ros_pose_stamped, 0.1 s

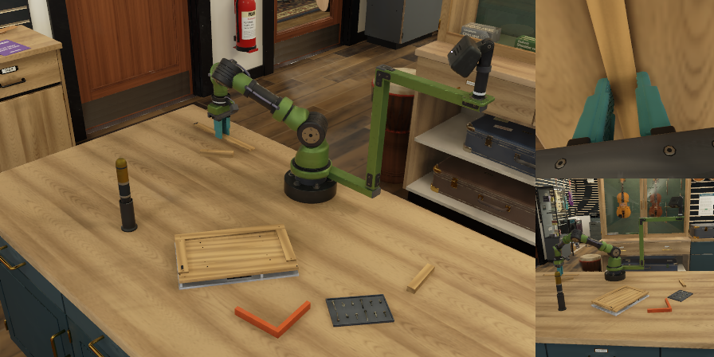R -38 -472 26, 0 0 -100, 100 3 0, 25. Camera 1329 1145 1051, -61 -61 -50, -71 70 0
pose: {position: {x: -0.0383, y: -0.4718, z: 0.0260}, orientation: {x: -0.696, y: -0.718, z: 0.001, w: 0.001}}
gripper: {position: 0.0254}

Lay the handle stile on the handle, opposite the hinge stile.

pose: {position: {x: -0.0304, y: -0.4610, z: 0.0390}, orientation: {x: -0.670, y: -0.742, z: 0.001, w: 0.001}}
gripper: {position: 0.0011}
